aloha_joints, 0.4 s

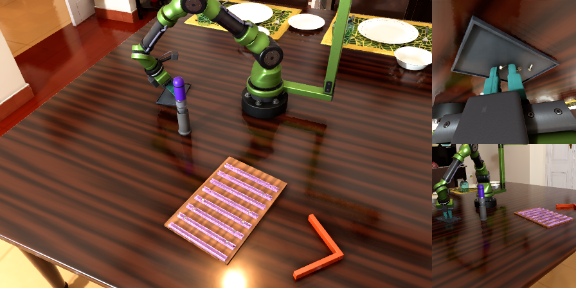R joints 50 42 -27 103 -19 72 -58, 63 -345 21, -38 28 -88, -59 -81 0, 17. Camera 1064 321 819, -66 -33 -68, -41 91 -4
[0.865, 0.738, -0.469, 1.794, -0.330, 1.254, -1.019, 0.18]

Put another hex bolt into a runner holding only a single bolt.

[0.862, 0.712, -0.477, 1.795, -0.348, 1.281, -1.031, 0.25]
